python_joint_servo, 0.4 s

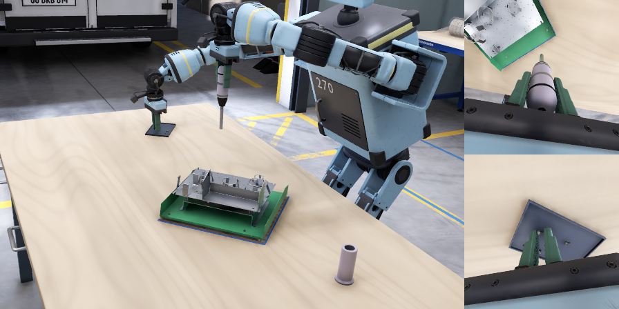R joints 96 51 -102 44 -80 70 -14, 536 -564 785, -7 0 -100, 11 -99 0, 11. L joints 128 -1 -89 68 106 -97 71, 498 -60 1108, -2 0 -100, 1 -100 0, 36. Torso joints 445. Base. Camera 1226 1378 1546, -44 -81 -39, -89 45 6
right.servo_j([1.677, 0.893, -1.772, 0.766, -1.396, 1.216, -0.249])
right.gripper.move(0.011)
left.servo_j([2.239, -0.021, -1.559, 1.182, 1.850, -1.693, 1.233])
left.gripper.move(0.036)
torso.move(0.445)
base.move(0.000, 0.000, 0.000)

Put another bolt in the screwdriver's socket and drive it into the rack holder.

right.servo_j([1.664, 0.890, -1.764, 0.732, -1.375, 1.223, 0.024])
right.gripper.move(0.008)
left.servo_j([2.240, -0.022, -1.559, 1.181, 1.851, -1.695, 1.233])
left.gripper.move(0.000)
